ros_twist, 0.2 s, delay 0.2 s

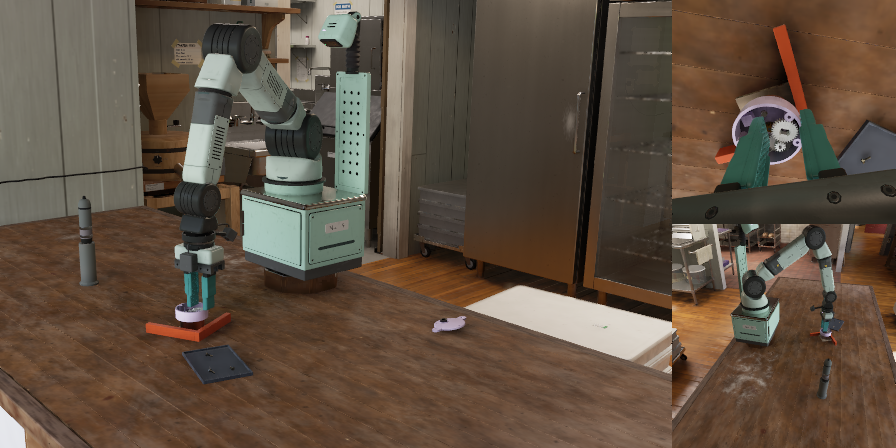R 389 132 69, 0 0 -100, -33 94 0, 31. Camera 1214 1442 597, -66 -71 -23, -74 68 1

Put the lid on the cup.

twist: {linear: {x: 0.063, y: 0.022, z: 0.030}, angular: {x: 0.00, y: 0.00, z: 0.00}}
gripper: {position: 0.031}
